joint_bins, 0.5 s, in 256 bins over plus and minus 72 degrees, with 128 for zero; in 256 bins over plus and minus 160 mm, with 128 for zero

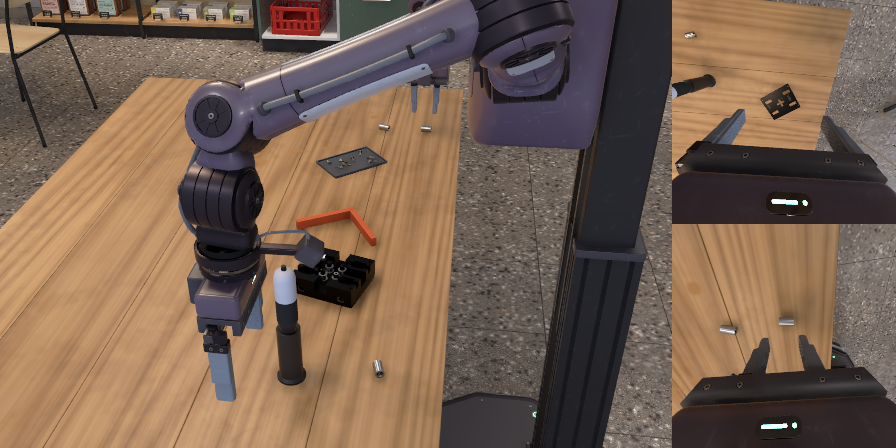R joints 64 95 -107 74 -49 14 -15, 244 -664 74, 0 1 -100, -100 4 0, 41. L joints -6 121 -18 96 -63 29 99, 376 558 302, 0 0 -100, 0 100 0, 110. Torso joints 794. Base. Camera 144 1197 896, 15 -83 -53, -99 -17 -3

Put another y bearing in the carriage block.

125 123 125 120 133 132 133 96 128 128 128 128 128 128 128 255 128 128 128 128
